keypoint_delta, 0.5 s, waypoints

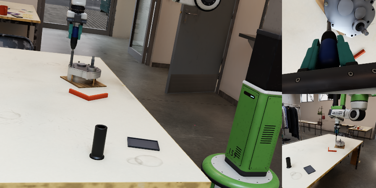R -287 315 1981, 0 100 -1, 97 0 25, 34. Base. Camera 553, 5 27 96, 99 -17 0

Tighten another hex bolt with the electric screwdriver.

R500504500532500508467500491
